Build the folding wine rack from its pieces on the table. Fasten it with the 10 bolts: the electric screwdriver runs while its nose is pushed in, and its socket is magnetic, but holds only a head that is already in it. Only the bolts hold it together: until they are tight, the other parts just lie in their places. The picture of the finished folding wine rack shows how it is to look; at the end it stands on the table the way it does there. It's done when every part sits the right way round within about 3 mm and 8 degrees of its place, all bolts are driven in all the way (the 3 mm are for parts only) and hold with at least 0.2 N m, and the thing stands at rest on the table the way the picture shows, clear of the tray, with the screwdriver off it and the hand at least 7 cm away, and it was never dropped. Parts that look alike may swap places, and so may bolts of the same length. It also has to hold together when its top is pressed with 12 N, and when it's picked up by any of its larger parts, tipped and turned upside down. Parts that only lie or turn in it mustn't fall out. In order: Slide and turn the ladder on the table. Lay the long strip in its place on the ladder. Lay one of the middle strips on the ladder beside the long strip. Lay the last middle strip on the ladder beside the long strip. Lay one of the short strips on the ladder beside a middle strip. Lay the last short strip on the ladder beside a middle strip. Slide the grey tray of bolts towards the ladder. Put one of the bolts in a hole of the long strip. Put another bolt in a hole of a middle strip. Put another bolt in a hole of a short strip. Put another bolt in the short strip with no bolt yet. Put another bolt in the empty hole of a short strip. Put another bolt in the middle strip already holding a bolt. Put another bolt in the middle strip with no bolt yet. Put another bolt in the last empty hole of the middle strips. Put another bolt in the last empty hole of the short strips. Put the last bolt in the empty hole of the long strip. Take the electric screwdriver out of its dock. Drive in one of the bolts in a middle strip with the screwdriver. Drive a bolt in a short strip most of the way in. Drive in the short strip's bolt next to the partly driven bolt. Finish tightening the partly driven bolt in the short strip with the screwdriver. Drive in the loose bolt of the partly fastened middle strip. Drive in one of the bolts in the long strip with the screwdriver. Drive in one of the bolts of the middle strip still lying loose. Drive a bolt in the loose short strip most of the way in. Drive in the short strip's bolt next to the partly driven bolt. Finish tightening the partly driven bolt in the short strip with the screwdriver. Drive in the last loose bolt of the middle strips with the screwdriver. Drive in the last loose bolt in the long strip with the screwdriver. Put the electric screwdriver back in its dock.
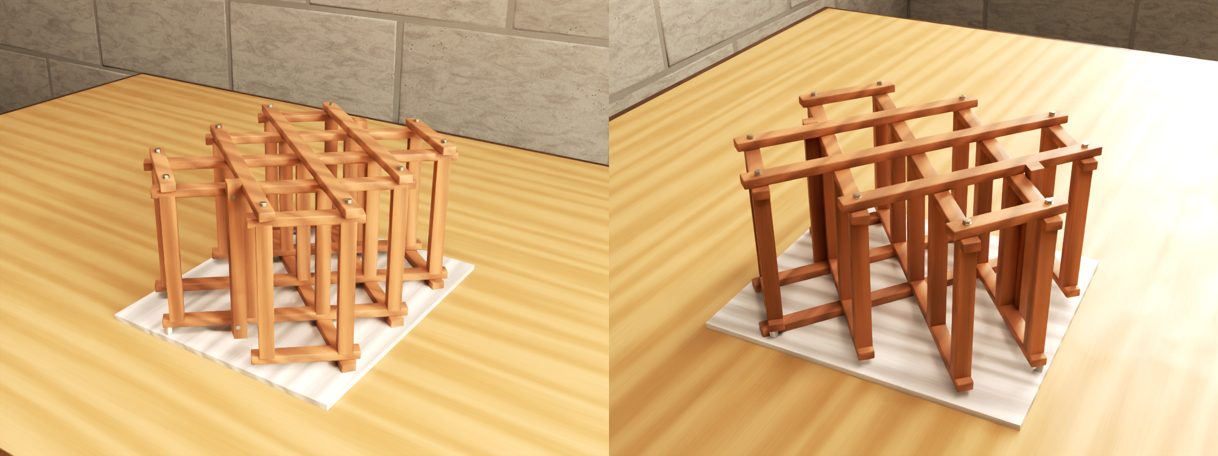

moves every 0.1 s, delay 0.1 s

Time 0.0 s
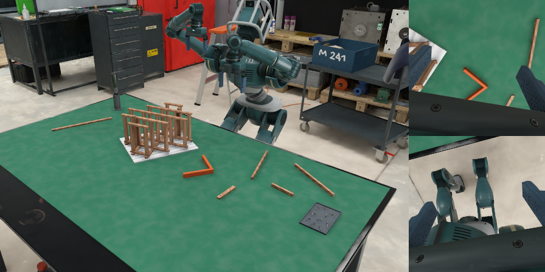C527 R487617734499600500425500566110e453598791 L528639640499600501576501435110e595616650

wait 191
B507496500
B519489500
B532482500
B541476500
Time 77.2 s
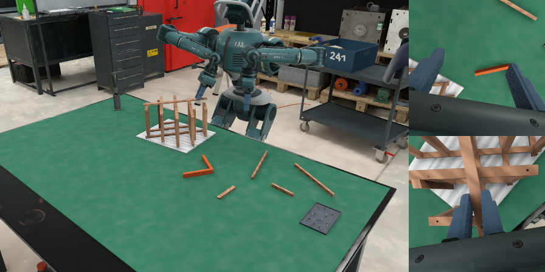C527 R489663673457590487472500596013e449592715 L543645605500600501481501402080e614597627

R500504501
hold
R500500500
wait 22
R500501500499501500500
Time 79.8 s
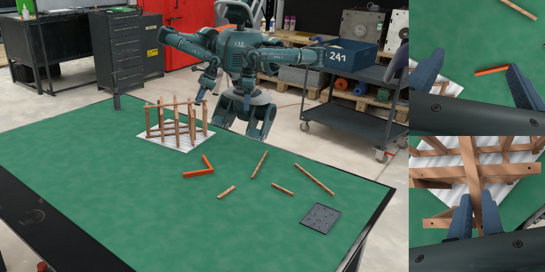C527 R489665673457590487472500596013e449593715 L543645605500600501481501402080e614597627

hold
R500502500
R500503500
R500503500
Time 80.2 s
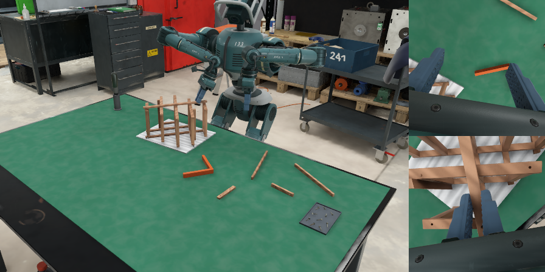C527 R489666673457589487473501596013e449593715 L543645605500600501481501402080e614597627

R500502500
R500502500
R500502500
hold
hold
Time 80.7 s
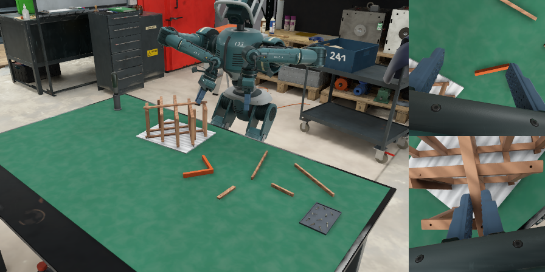C527 R489666673457589487473501596013e450594714 L543645605500600501481501402080e614597627

hold
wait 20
R499501500500500499514
R499501500500500499504
R500499500500501500512
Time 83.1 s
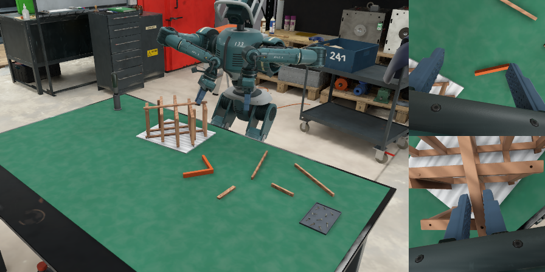C527 R489667673458590487473501596018e449594715 L543645605500600501481501402080e614597627

R500494500
R500489500500500500520
R500484500e501488504
R500480500500500500508
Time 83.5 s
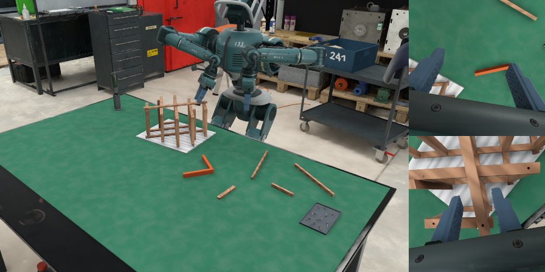C527 R489663673457589487473501596041e449593715 L543645605500600501481501402080e614597627

R501481500
R500486500
R499492500
hold
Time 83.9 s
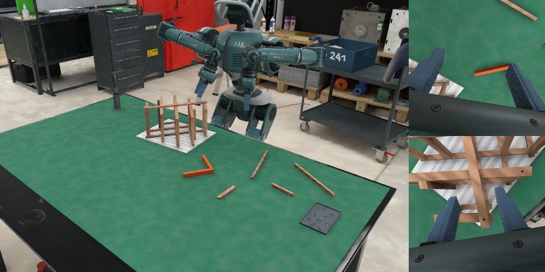C527 R489656673457589487473502596046e449588717 L543645605500600501481501402080e614597627

hold
hold
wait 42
R500498500 L501501500500498500500
R500496500 L501503501500495500505
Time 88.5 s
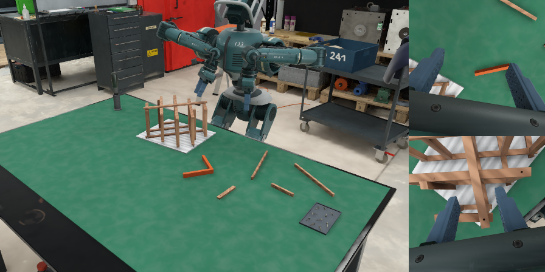C527 R489656673457589487473501596046e449588717 L543645605500600501482501402080e614597627

R499491500 L502506503500491501500
R499487501 L504510504500487501503
R495487503501499499500 L505512505500484501500
R489490506501499498500 L505513505500482501500
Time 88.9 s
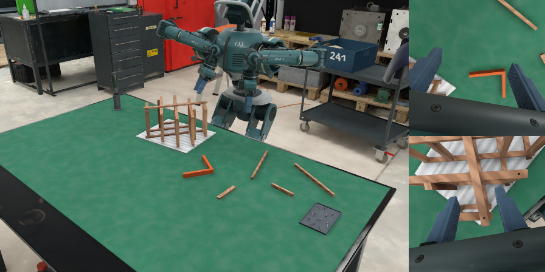C527 R488651673458590487473501596046e448586720 L545649607498600501501501400083e617599628

R483494510501499497500 L505513505500481501500e509503504
R479497512501498496500 L505513505500482502503
R476498513501498496500 L505513506500482502500
R476498514501498496500e479500528 L505514505499482501504
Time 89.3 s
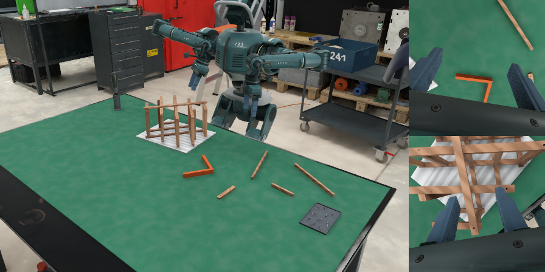C527 R480649678463592487471501596046e442586727 L547654609496600500526501403086e620601629

R476499514502498496500 L506514504499481501500
R476499514502498497500 L506514505500481502500
R476499513501498496500 L505514505500482502500
R476498512501498496500 L505513504499482501503
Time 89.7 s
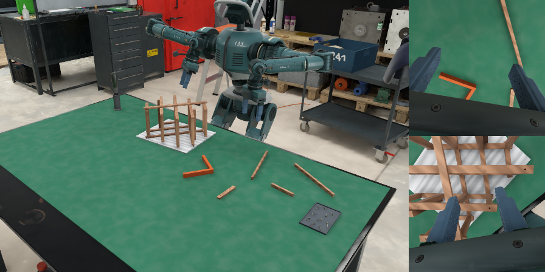C527 R469648684468594488467501595046e433587739 L549661612494600498552501415088e624603630

R476499513502498496500 L506513505499482501500
R476498514502498496500 L506513505499482501500
R476497514502498497500 L506513504499481501500
R477498514502498497500 L505514505499482501503
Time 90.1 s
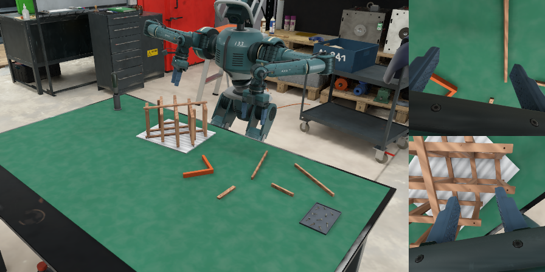C527 R457647690475596490464501593046e425592756 L551667614494600494577501436091e628606632

R476499514502498496500 L506514505499482501500
R476499514501498496500 L506514505499481501500
R476498514501498496500 L506514505499482500500
R476498513502498496500e499503524 L506513505499482500503
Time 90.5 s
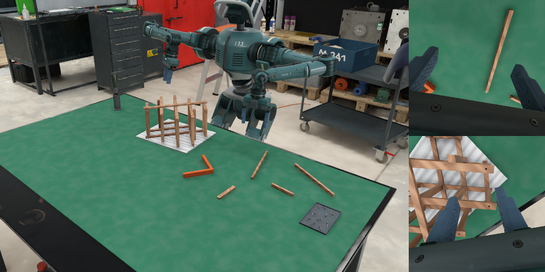C527 R446647696482598491461501592046e423596769 L554674616495599491592501460094e630609633

R476498513502498497500 L506513505499482501500
R476498514502498497500 L506514504498481501500
R476498515502498496500 L506514504498481500500
R476498514502498496500 L506513505499482500503
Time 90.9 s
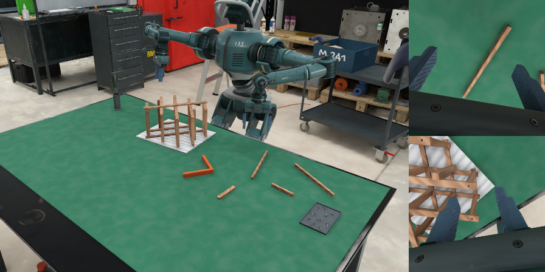C527 R435646702488599493458501591046e423598779 L556680618498599487599501488097e631611634

R477498514502498497500 L506513505499482500500
R477498514502498497500 L507513505498482500500
R476498514502498496500 L507514505498482500500
R476498514502498496500 L506514504499481500503
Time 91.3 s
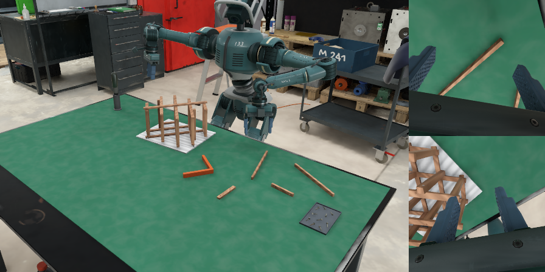C527 R426645708492600495455501590046e423600784 L559685620501599485599501512100e631612634

R477498514502498497500 L506513505499482500500e496499497
R478498513502498497500 L506512505499483500500
R482499511502498498500 L505510504499486500500
R488500507501499498500 L504507503499491499500
